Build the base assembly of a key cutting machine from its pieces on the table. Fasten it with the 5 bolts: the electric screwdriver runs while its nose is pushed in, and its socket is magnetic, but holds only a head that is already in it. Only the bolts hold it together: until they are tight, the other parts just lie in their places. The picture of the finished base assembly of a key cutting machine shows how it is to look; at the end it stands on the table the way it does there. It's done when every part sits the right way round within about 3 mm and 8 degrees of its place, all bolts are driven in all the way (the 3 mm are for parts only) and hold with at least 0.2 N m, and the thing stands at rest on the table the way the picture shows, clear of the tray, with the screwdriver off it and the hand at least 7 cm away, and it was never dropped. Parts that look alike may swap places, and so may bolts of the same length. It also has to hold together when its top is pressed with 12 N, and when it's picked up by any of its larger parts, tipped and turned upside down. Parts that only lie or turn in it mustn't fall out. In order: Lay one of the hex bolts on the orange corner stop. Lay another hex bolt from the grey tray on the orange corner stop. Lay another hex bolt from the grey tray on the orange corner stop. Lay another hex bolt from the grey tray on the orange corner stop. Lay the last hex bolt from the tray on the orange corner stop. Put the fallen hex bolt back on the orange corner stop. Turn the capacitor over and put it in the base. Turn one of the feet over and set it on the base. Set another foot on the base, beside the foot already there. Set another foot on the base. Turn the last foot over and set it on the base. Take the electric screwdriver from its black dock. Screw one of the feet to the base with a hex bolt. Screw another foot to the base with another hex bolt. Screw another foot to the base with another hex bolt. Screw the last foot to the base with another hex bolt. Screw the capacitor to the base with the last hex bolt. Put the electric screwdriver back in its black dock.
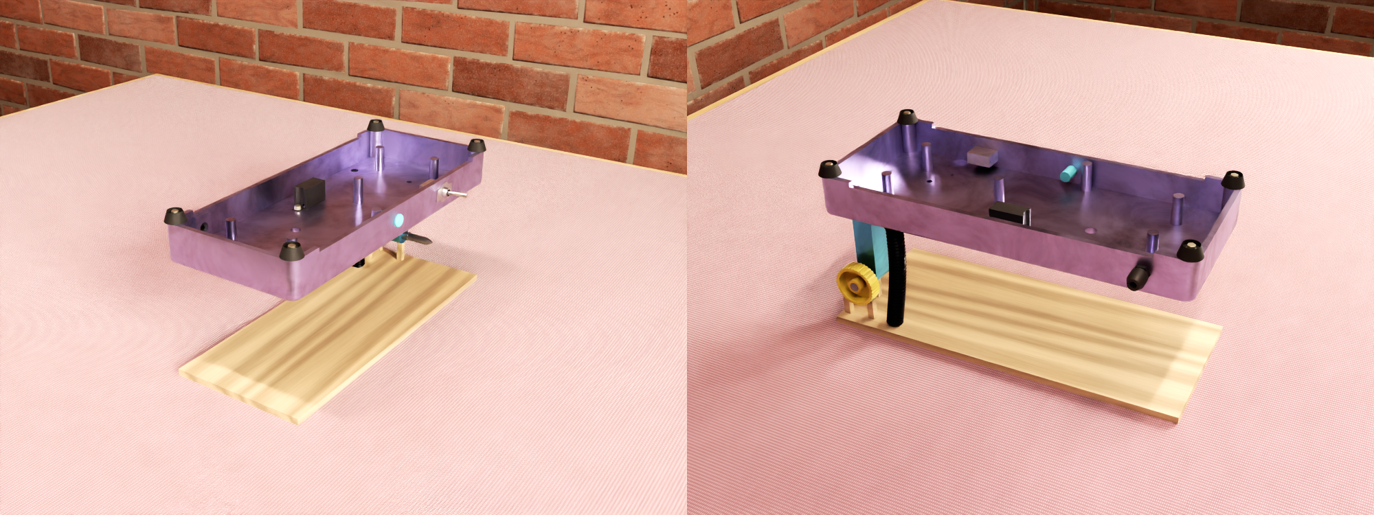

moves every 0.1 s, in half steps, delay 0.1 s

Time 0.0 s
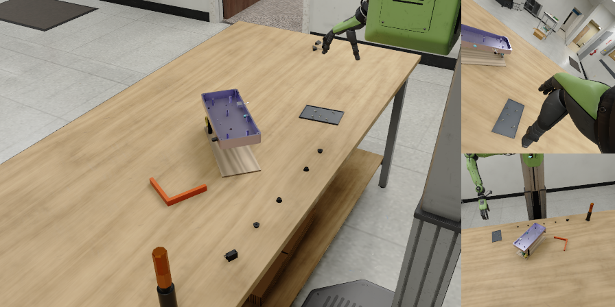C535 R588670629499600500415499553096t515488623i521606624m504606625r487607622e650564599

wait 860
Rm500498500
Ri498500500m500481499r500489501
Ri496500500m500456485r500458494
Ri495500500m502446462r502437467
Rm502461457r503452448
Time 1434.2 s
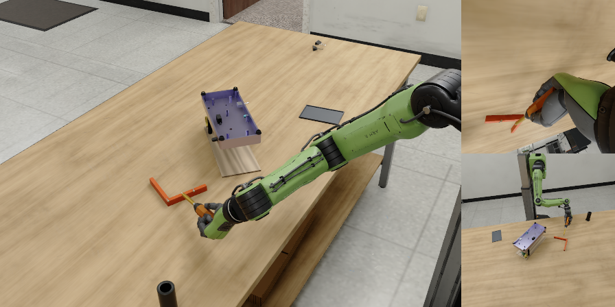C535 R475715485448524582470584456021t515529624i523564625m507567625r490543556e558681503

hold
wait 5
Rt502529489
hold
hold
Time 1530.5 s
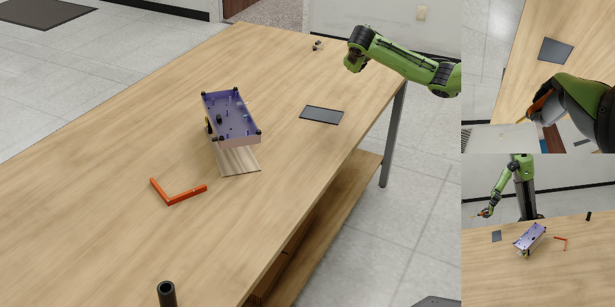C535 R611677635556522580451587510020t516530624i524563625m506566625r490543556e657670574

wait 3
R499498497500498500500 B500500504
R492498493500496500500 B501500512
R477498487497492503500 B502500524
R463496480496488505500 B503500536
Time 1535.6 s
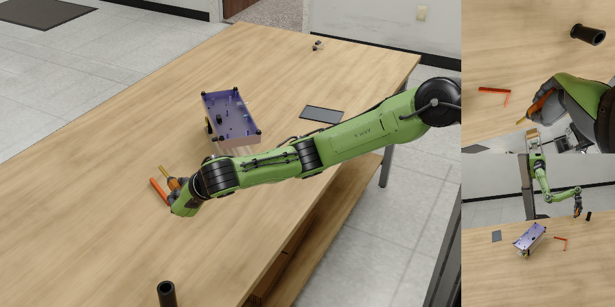C535 R462685474456522587468587462020t515530624i524563625m506567625r490543556e539672484

R510580508500492500500
R513580511500494500500
R517576511498494499500
R518566509498494499500
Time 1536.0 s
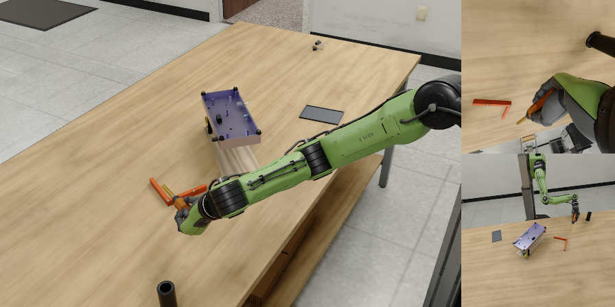C535 R464703476451522585470587460020t515530624i524563625m505567625r490543556e546677489

R519554507498494499500
R518544504498496499500
R516536504498498499500i498487495
R510522502498498499500
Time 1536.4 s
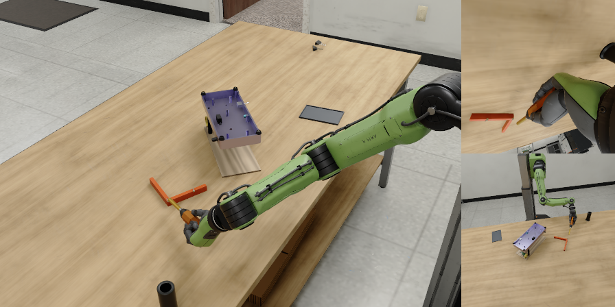C535 R468715478448523582472586458020t515530624i524563625m505567625r490543556e551680493

hold
hold
Rm500482492
hold
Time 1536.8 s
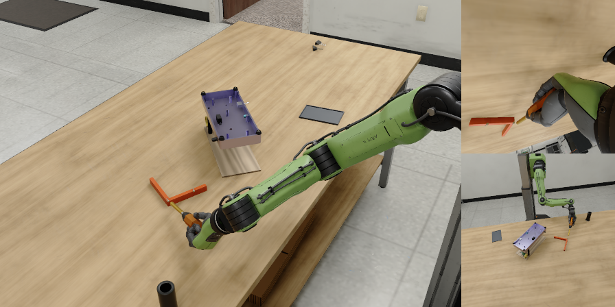C535 R469717478448524582472586457020t515530624i524563625m505567625r490543556e553681493

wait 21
Rt501529488
hold
hold
hold
hold
hold
hold
hold
hold
hold
hold
hold
hold
hold
hold
hold
hold
Rm500482492
hold
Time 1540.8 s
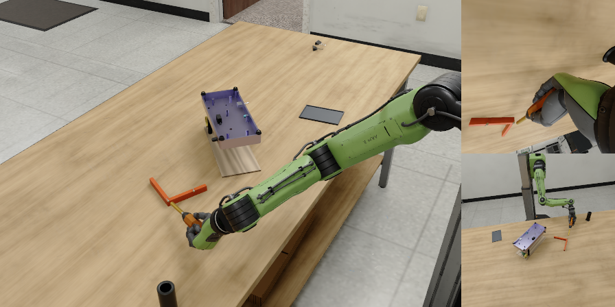C535 R469717478448524582472586457020t515530624i524563625m506567625r490543556e553681493

hold
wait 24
Rt502529488
hold
hold
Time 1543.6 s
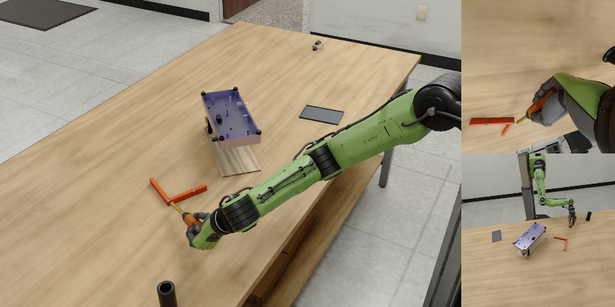C535 R469717478448524582472586457020t515530624i524563625m507567625r490543556e553681493

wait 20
Ri497487495
hold
Rm499483493
hold
Ri498487496
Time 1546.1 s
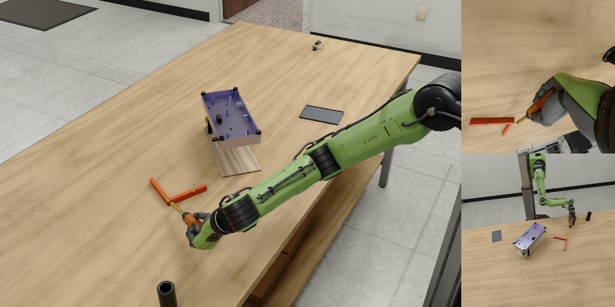C535 R469717478448524582472586457020t515530624i523563625m507567625r490543556e553681493

hold
hold
Ri498486495m499482492
Rt502528489
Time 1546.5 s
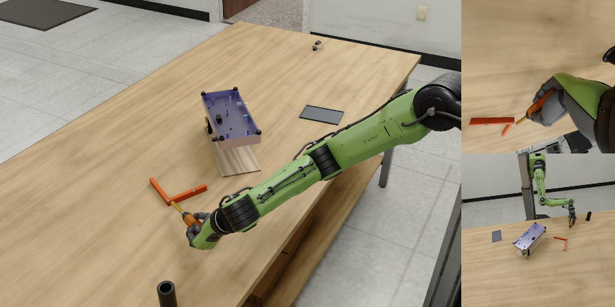C535 R469717478448524582472586457020t515530624i523563625m506567625r490543556e553681493

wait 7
R499502504
R495508513503500497500
R490512520506500496500
R489510517503500497500
